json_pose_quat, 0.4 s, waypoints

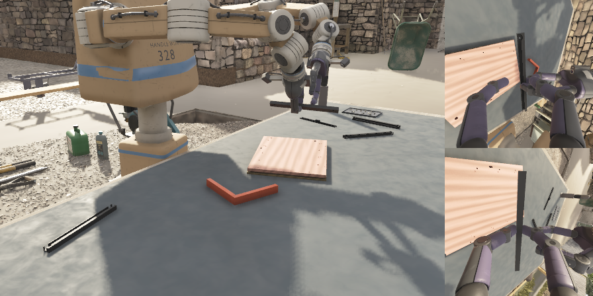R 506 -13 936, 0 70 -72, 0 72 70, 2, tips 0 -10 145, 0 9 146. L 535 31 957, 1 -71 -71, 0 -71 71, 35, tips 0 26 146, 0 -26 146. Base. Camera 726 -1145 1196, -36 88 -33, 93 38 0
{"right": {"position": [0.506, -0.013, 0.936], "rotation": [0.002, 0.001, -0.926, -0.377], "gripper": 0.002, "thumb": [0.000, -0.010, 0.145], "index": [0.000, 0.009, 0.146]}, "left": {"position": [0.535, 0.031, 0.957], "rotation": [0.383, 0.924, 0.000, 0.004], "gripper": 0.035, "thumb": [0.000, 0.026, 0.146], "index": [0.000, -0.026, 0.146]}, "base": [0.000, 0.000, 0.000]}

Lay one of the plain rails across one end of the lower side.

{"right": {"position": [0.506, -0.004, 0.930], "rotation": [0.000, 0.002, -0.925, -0.380], "gripper": 0.000, "thumb": [0.000, 0.019, 0.127], "index": [0.000, -0.034, 0.112]}, "left": {"gripper": 0.036, "thumb": [0.000, 0.027, 0.146], "index": [0.000, -0.025, 0.146]}, "base": [0.000, 0.000, 0.001]}
